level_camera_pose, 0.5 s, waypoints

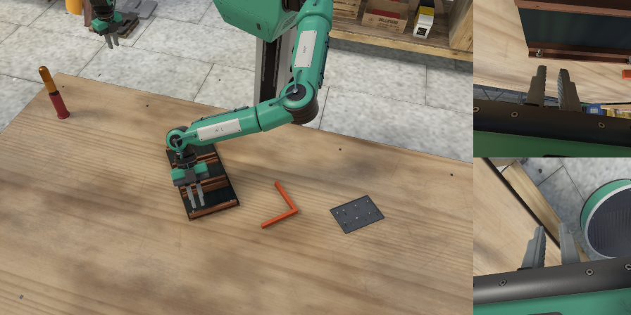R -496 963 1390, 0 100 0, 68 0 74, 18. L -117 1057 689, 24 74 -63, 96 -7 28, 16. Base. Camera 1122, 0 77 64, 100 0 0
R376741597500600500568500574018 L471764422524574437596493528016 B500500500

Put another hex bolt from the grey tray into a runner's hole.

L498759422525581446591462485019
